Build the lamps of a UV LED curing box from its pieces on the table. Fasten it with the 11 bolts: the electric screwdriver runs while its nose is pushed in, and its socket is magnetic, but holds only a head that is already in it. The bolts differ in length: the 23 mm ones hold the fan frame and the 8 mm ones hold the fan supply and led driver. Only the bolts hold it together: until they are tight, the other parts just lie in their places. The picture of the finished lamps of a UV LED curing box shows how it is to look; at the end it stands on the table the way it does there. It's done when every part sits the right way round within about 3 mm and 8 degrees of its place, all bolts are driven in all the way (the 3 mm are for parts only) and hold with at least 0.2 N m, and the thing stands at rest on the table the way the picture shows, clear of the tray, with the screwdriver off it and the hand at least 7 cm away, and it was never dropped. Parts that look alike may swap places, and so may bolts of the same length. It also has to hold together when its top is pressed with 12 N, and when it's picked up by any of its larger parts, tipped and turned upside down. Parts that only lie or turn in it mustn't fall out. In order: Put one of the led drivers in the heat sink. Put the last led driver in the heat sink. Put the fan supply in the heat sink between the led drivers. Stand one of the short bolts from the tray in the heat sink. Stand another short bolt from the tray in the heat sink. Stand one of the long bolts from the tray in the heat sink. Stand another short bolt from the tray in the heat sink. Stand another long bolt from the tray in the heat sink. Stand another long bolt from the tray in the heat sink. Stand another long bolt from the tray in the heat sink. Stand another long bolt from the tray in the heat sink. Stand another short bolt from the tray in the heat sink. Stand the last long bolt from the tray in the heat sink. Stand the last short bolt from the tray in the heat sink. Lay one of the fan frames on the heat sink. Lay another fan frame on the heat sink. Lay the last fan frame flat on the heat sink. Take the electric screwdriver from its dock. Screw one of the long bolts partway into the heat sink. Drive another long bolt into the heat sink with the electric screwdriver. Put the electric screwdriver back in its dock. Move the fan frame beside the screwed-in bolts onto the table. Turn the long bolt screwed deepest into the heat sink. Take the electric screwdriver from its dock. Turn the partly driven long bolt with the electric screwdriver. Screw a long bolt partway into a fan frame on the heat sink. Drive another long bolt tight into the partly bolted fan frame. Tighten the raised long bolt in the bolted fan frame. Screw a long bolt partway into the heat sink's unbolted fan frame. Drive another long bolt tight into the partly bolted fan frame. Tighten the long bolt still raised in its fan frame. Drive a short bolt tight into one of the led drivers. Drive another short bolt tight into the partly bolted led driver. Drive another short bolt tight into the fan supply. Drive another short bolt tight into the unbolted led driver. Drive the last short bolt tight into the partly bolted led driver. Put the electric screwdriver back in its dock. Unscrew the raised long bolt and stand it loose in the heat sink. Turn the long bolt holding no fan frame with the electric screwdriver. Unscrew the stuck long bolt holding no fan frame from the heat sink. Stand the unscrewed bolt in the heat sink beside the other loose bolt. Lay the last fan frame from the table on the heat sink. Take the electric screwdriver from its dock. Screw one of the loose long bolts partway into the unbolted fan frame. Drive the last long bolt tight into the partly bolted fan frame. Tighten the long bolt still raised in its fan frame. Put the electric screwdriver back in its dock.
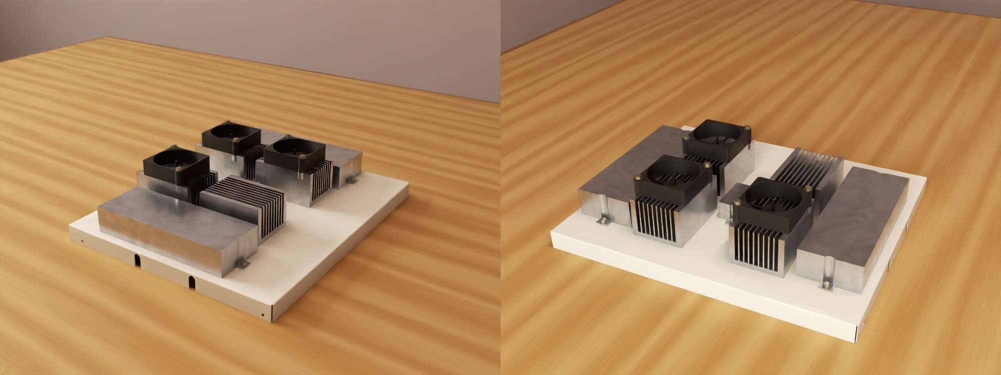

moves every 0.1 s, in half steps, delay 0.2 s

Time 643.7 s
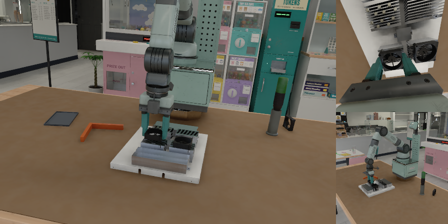C519 R494586443500600500598500479052e502456481

hold
hold
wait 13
R500504500
R502506499
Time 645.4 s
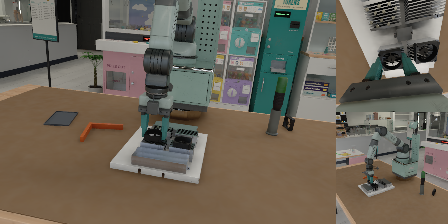C519 R494587443500600500598500479052e502457481

R502508499499500498500
R502510499
R500510500
R500508500
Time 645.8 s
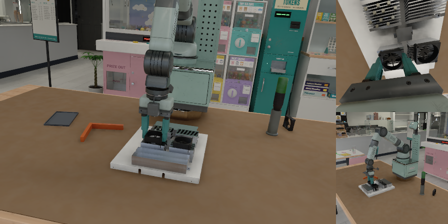C519 R494589443500600500598500479052e501458480

R500508500
R501508502
R500500500
hold
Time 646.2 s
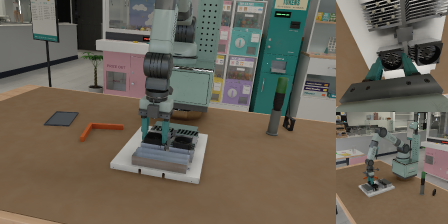C519 R494590443500600499598500479052e502458480

R500500500
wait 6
R500500500500500500515
R500500500500500500509
hold
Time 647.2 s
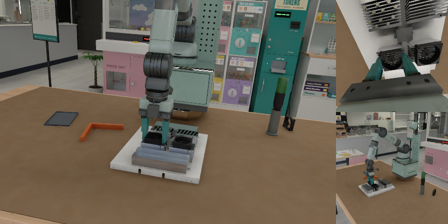C519 R494590443500600500598500479052e501458480

hold
hold
hold
hold
